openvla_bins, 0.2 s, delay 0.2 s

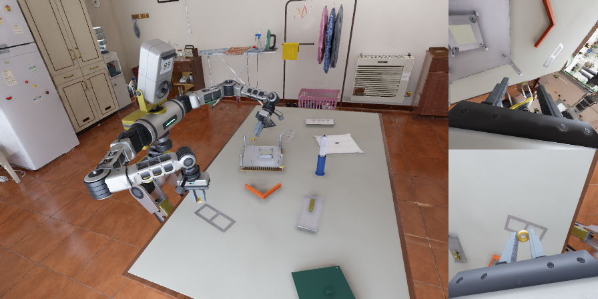R -96 193 1009, 17 80 57, -98 5 21, 23. L 176 -89 1408, -44 90 0, -29 -14 -95, 59. Base. Camera 873, -9 -85 -52

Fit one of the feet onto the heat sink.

142 107 154 158 151 114 24 107 135 105 81 129 155 111 128 128 128
